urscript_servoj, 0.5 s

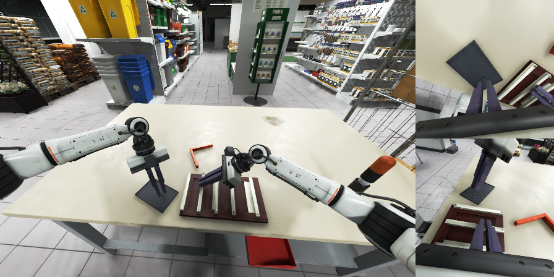R joints 55 26 -67 82 -85 56 -52, 495 51 38, -1 75 -66, 100 1 0, 7. L joints 75 44 -83 84 -79 91 77, 442 206 43, -31 -22 -92, 61 -79 -1, 11. Torso joints 309. Base. Head 4 38. Camera 155 6 531, 79 5 -61, 7 -100 0
servoj([0.9604, 0.4525, -1.1739, 1.4321, -1.4843, 0.9788, -0.9118]) # right
rq_move(241) # right
servoj([1.3004, 0.7597, -1.4510, 1.4609, -1.3798, 1.5825, 1.3488]) # left
rq_move(233) # left
set_torso([0.309])
set_base([0.000, 0.000, 0.0000])
set_head([0.0689, 0.6622])

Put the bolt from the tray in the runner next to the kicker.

servoj([0.9587, 0.4487, -1.1810, 1.4231, -1.4908, 0.9816, -0.9110]) # right
rq_move(238) # right
servoj([1.2550, 0.6508, -1.4108, 1.1123, -1.1805, 1.7538, 1.0999]) # left
set_base([0.000, 0.000, -0.0002])
set_head([0.0667, 0.6622])
